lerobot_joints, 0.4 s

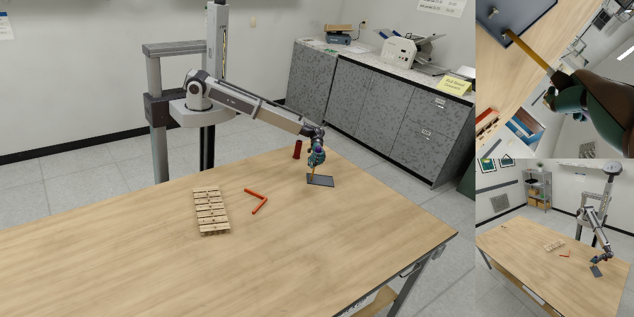R joints -48 73 238 -78 -88 11, 643 341 905, 18 -98 -10, 96 19 -20, 0, tips 36 64 102, 19 31 74, 5 29 74, -8 26 68, -20 28 67. Torso joints 675. Base. Camera 1591 -749 1815, -69 47 -55, 53 85 6
{"j1.pos": -48.5, "j2.pos": 72.9, "j3.pos": 237.6, "j4.pos": -78.3, "j5.pos": -87.6, "j6.pos": 11.2, "grip.pos": 0, "thumb_x.pos": 36.0, "thumb_y.pos": 63.9, "thumb_z.pos": 102.2, "index_x.pos": 19.1, "index_y.pos": 31.5, "index_z.pos": 73.5, "middle_x.pos": 5.4, "middle_y.pos": 28.9, "middle_z.pos": 73.9, "ring_x.pos": -8.5, "ring_y.pos": 26.0, "ring_z.pos": 68.3, "little_x.pos": -19.7, "little_y.pos": 27.8, "little_z.pos": 66.6, "t1.pos": 675.0, "forward.pos": 0.0, "left.pos": 0.0, "turn_left.pos": 0.0}

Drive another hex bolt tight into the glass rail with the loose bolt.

{"j1.pos": -48.8, "j2.pos": 73.3, "j3.pos": 227.9, "j4.pos": -77.9, "j5.pos": -88.0, "j6.pos": 10.9, "grip.pos": 0, "thumb_x.pos": 34.0, "thumb_y.pos": 65.6, "thumb_z.pos": 101.9, "index_x.pos": 19.2, "index_y.pos": 30.6, "index_z.pos": 69.4, "middle_x.pos": 5.4, "middle_y.pos": 28.7, "middle_z.pos": 73.7, "ring_x.pos": -8.7, "ring_y.pos": 26.1, "ring_z.pos": 64.3, "little_x.pos": -17.8, "little_y.pos": 28.7, "little_z.pos": 51.7, "t1.pos": 675.1, "forward.pos": 0.0, "left.pos": 0.0, "turn_left.pos": 0.0}
